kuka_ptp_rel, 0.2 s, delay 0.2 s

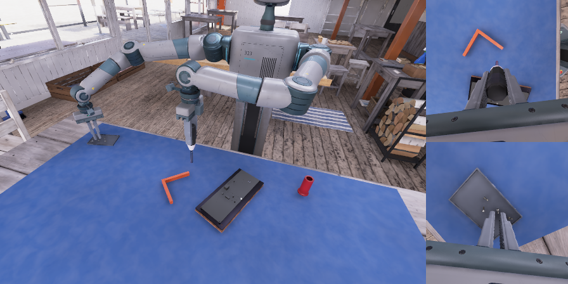R joints 53 81 -82 60 -80 63 -77, 416 -814 28, -1 0 -100, 79 -61 -1, 11. L joints 88 -8 -84 83 -94 96 -3, 525 -192 248, 0 0 -100, -100 6 0, 32. Torso joints 737. Base. Camera 1121 57 726, -77 -20 -61, -29 96 4

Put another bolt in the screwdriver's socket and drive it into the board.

R: PTP_REL {A1 -0.16, A2 -0.33, A3 0.23, A4 -0.22, A5 -0.78, A6 0.17, A7 -6.48}
R: GRIP(10.0)
L: GRIP(22.2)
